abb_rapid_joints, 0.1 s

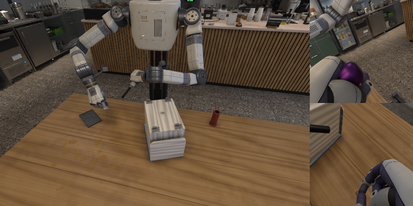R joints 39 52 -55 102 70 -54 19, 509 -175 162, -25 25 -94, 89 45 -11, 0, tips 18 41 106, 19 53 108, 7 45 63, -10 43 56, -22 42 51. L joints 28 15 -40 102 90 -92 -42, 331 -43 232, -44 -22 -87, 26 90 -35, 0, tips 37 -65 103, 20 -35 73, 5 -34 71, -9 -31 64, -21 -30 62. Torso joints 799. Base. Camera 1103 223 712, -77 -16 -62, -21 98 0
T_ROB_R: MoveAbsJ [38.9,51.8,-54.9,102.1,69.5,-53.7,18.8], vmax, fine, tool0;
T_ROB_R: g_MoveTo 0.0;
T_ROB_R: Set_thumb [18.0,41.4,105.9];
T_ROB_R: Set_index [19.3,53.5,107.6];
T_ROB_R: Set_middle [6.5,45.0,62.9];
T_ROB_R: Set_ring [-9.8,43.0,56.4];
T_ROB_R: Set_little [-22.2,41.6,51.1];
T_ROB_L: MoveAbsJ [27.7,14.6,-40.2,102.3,90.0,-91.8,-42.3], vmax, fine, tool0;
T_ROB_L: g_MoveTo 0.0;
T_ROB_L: Set_thumb [36.7,-64.7,102.6];
T_ROB_L: Set_index [19.6,-34.6,72.6];
T_ROB_L: Set_middle [5.4,-33.8,71.2];
T_ROB_L: Set_ring [-9.0,-31.3,64.1];
T_ROB_L: Set_little [-21.3,-30.5,61.7];
Set_torso [798.7];
Set_base [0.0,0.0,0.0];

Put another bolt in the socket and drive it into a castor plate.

T_ROB_R: MoveAbsJ [42.0,48.7,-55.0,98.0,77.5,-56.7,7.7], vmax, fine, tool0;
T_ROB_R: Set_thumb [19.4,52.7,98.7];
T_ROB_R: Set_index [21.1,43.0,100.9];
T_ROB_R: Set_middle [6.5,45.0,63.1];
T_ROB_R: Set_ring [-9.9,43.1,56.3];
T_ROB_R: Set_little [-21.5,41.5,51.3];
T_ROB_L: MoveAbsJ [27.8,14.6,-40.2,102.5,89.9,-91.7,-42.2], vmax, fine, tool0;
T_ROB_L: Set_thumb [34.5,-73.9,96.2];
T_ROB_L: Set_index [21.5,-42.6,53.7];
T_ROB_L: Set_middle [7.4,-44.8,56.2];
T_ROB_L: Set_ring [-10.6,-42.2,56.1];
T_ROB_L: Set_little [-21.3,-39.3,48.9];
